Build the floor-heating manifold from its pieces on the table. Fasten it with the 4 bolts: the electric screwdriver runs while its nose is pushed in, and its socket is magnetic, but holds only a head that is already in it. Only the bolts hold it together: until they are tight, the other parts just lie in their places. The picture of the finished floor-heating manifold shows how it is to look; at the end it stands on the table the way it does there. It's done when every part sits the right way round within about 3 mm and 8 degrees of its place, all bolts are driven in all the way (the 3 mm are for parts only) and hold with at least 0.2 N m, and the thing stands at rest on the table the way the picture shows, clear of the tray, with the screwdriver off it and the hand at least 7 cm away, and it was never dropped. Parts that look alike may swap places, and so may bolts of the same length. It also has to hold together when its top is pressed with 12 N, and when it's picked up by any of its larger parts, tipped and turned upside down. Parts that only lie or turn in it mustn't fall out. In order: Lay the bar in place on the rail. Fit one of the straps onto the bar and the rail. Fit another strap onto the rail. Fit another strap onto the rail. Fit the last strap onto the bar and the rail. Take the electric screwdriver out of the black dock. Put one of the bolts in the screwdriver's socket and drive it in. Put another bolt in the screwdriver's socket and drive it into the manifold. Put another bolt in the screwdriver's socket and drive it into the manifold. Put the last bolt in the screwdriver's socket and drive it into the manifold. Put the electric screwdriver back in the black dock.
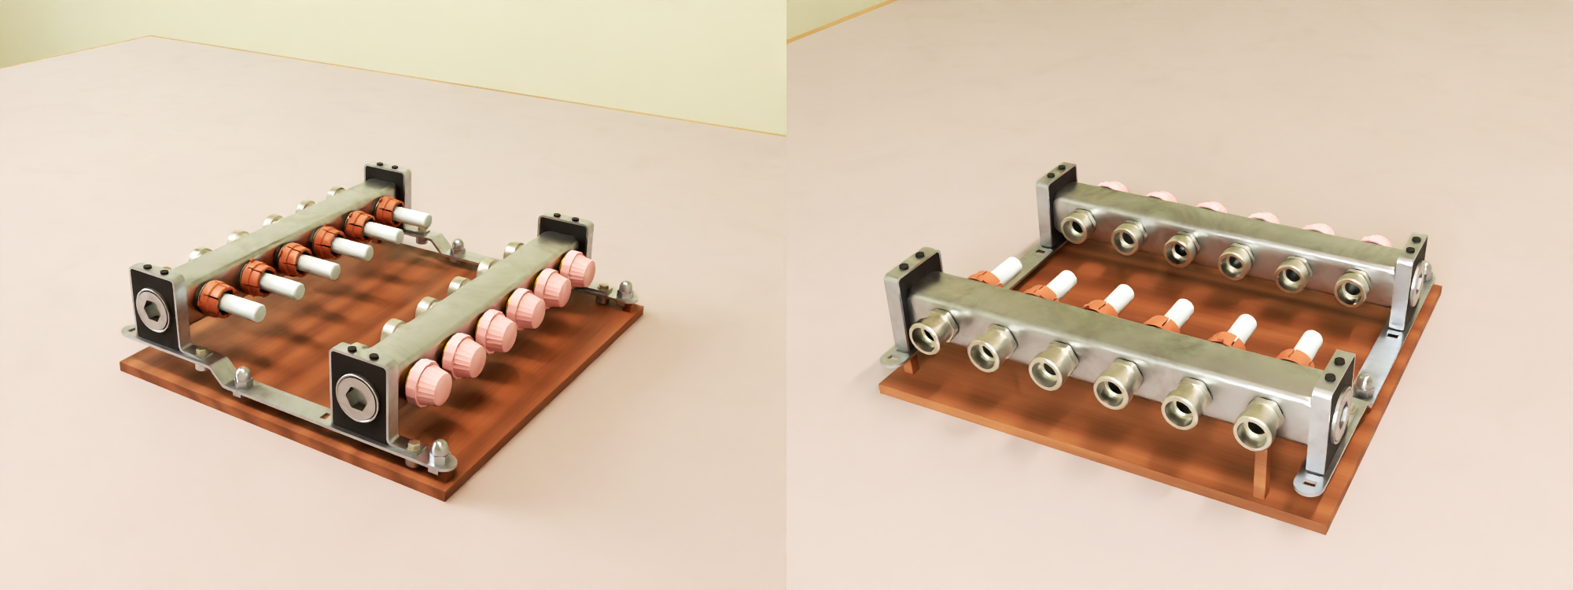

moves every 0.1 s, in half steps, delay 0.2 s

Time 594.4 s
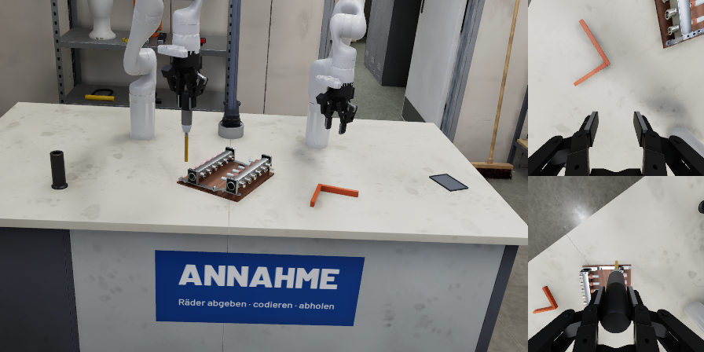C525 R447631639501600501411501546031e420538712 L565656677500600500432500574050e581531739

R405486500500478500500
R407486501501476501500
R405486500500478500500
R405488500500478500500
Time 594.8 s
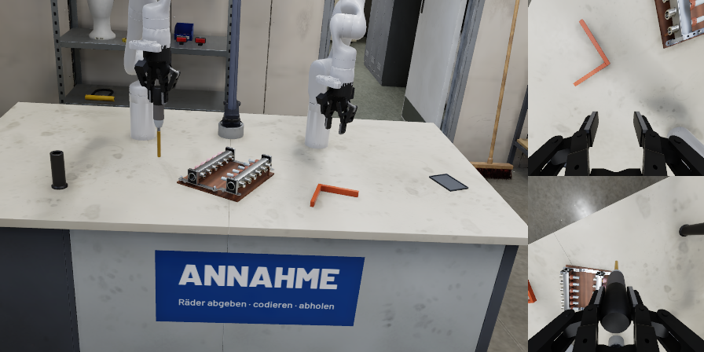C525 R429629639502600501405501533031e413535714 L565656677500600500433500574050e581531739

R405486500499478501500
R407486498499478501500
R405490497501478501500
R405488497501478501500e479502493
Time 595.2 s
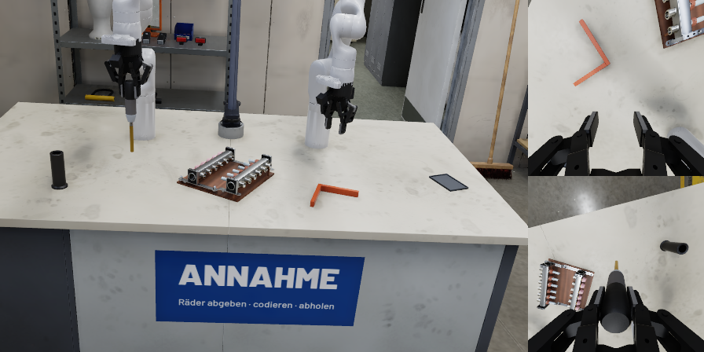C525 R409626639501600501401501516031e406534716 L565656677500600500433500574050e581531739

R408486497500478500500
R408486497500478500500
R405488494500478500500
R407492495500476500500
